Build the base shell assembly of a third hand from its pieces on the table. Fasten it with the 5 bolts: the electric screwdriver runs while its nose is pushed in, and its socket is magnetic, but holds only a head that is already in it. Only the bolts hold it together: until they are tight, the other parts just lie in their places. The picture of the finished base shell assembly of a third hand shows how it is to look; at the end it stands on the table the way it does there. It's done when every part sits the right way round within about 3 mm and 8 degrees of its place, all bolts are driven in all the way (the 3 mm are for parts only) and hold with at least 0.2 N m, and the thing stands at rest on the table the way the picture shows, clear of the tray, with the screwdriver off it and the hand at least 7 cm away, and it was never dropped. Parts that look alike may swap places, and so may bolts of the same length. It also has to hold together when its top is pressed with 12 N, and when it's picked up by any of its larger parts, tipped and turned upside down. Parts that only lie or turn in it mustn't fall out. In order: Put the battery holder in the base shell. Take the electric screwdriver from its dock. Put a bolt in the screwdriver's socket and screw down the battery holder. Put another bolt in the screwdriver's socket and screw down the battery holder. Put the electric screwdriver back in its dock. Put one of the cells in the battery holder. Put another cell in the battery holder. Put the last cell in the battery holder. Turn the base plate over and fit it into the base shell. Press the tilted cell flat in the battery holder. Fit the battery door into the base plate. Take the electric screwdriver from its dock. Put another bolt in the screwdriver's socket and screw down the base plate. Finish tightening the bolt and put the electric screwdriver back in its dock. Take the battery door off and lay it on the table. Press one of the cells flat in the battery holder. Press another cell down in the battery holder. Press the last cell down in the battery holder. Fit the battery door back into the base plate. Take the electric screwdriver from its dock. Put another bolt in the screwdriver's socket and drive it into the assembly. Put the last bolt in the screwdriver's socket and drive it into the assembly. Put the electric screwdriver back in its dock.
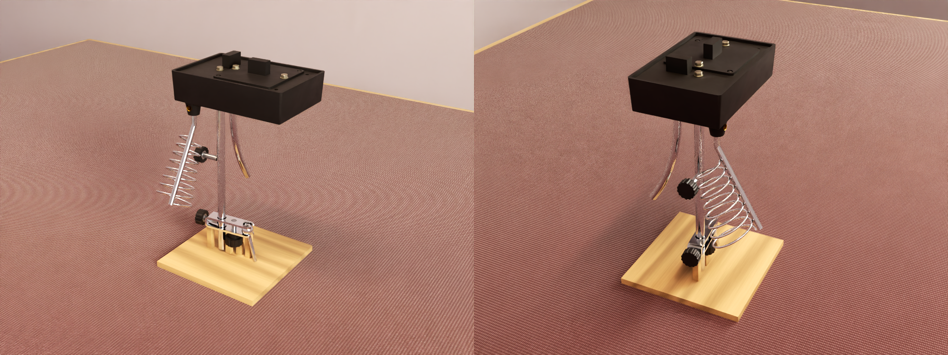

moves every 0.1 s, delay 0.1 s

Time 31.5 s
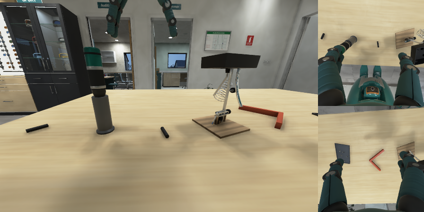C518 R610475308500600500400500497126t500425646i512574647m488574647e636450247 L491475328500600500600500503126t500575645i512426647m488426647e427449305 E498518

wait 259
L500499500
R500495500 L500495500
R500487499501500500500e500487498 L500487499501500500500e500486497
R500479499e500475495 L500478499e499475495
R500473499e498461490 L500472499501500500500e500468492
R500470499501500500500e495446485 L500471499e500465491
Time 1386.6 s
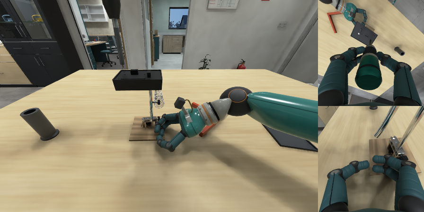C535 R499567306416555500499499600006t500488629i512511631m488510629e599524253 L478480319501600497414499450025t500520645i512479646m488478646e415436283 E500535

R502512498
Rm500503504
Rm500504505
Rm500505506
Rm500505507
R503512497m500506507e495509493
R503513497m500506507
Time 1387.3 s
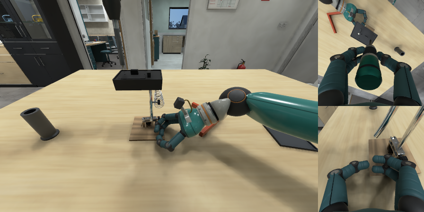C535 R498567307416555500499498600005t500488629i512511631m488509628e598524253 L478481319501600497414499450025t500520645i512479646m488478646e415436284 E500535

Rm500507507
Rm500507508
Rm500508508
Rm500509509
hold
Rm500510509
Rm500510509
Rm500511509
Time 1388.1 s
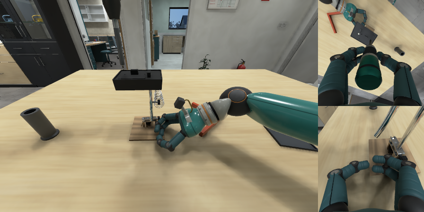C535 R499567307416555500499498600005t500488629i512511631m488509629e597526252 L478480319501600497414499450025t500520645i512479646m488478646e415436284 E500535

Rm500511510
Rm500512510
hold
R501514498m500513510
hold
R501513498m500514510
hold
Rm500515510
hold
Rm500516510
Rm500516511
Rm500517511 Li500516494
hold
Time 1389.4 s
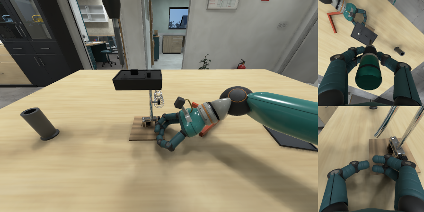C535 R499567307416555500499498600006t500488629i512511631m488509630e598526252 L478480319501600497414499450025t500520645i512479646m488478646e414436284 E500535

Rm500517511
Rm500518511
hold
hold
Rm500519511
hold
Rm500520511
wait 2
Rm500520511
hold
Rm500521511
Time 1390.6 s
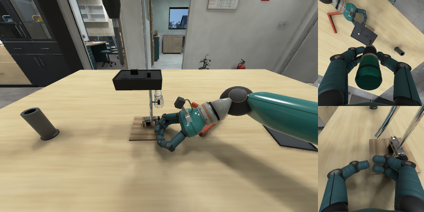C535 R499567307417555500499498600006t500488629i512511631m488510630e598526252 L478480319501600497414499450025t500521645i512479646m488478646e414436284 E500535

hold
hold
Rm500521511
hold
Rm500522511
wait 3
Rm500522511 L499500502
hold
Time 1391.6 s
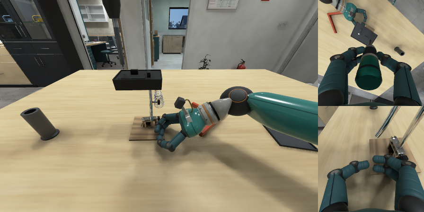C535 R499567306417555500499498600006t500488629i512511631m488511630e598526252 L478480319501600497414499450025t500521645i512479646m488478646e414436284 E500535

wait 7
Rm500523511
hold
hold
hold
hold
hold
hold
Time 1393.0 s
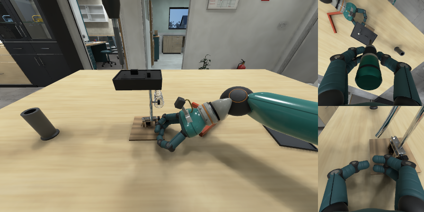C535 R499567306417555500499498600006t500488629i512511631m488511630e598526252 L478480319501600497414499450025t500521645i512479646m488478646e414436284 E500535

hold
hold
hold
Rm500522511
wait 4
L501503501
L501506501
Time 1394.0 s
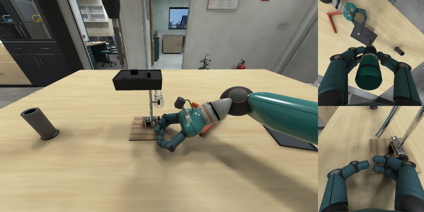C535 R499567306417555500499498600006t500488629i512511631m488511630e598526252 L478480319501600497414499450025t500521645i512479646m488478646e414436284 E500535

L501506501
L500504502
hold
hold
hold
hold
